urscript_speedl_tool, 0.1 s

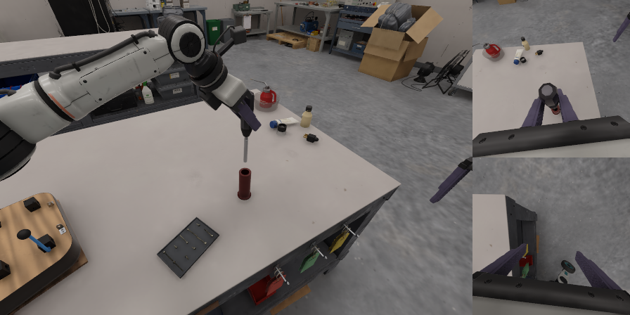R 538 428 270, 0 100 0, 36 0 -93, 128. L 37 285 471, 48 80 35, 59 0 -81, 31. Base. Camera 575, 0 66 76, 100 0 0

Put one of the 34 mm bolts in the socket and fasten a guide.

speedl(in_tool([-0.006, -0.014, 0.001, 0.00, 0.00, 0.00]), a=5) # right
rq_move(0) # right
speedl(in_tool([-0.012, -0.012, -0.009, 0.03, 0.00, -0.03]), a=5) # left
rq_move(213) # left
set_base([-0.001, 0.000, 0.03])
